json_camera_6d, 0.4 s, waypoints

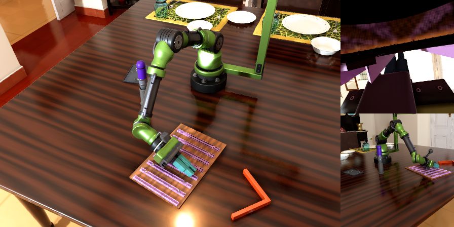R 68 191 951, 76 64 -13, 58 -57 57, 5. Camera 819, -4 -74 -68
{"arm": {"position": [0.068, 0.191, 0.951], "rotation": [-0.296, 0.507, 0.809, 0.584, -0.574, 0.574], "gripper": 0.005}}

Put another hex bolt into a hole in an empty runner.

{"arm": {"position": [0.068, 0.195, 0.953], "rotation": [-0.296, 0.508, 0.809, 0.584, -0.574, 0.574], "gripper": 0.005}}
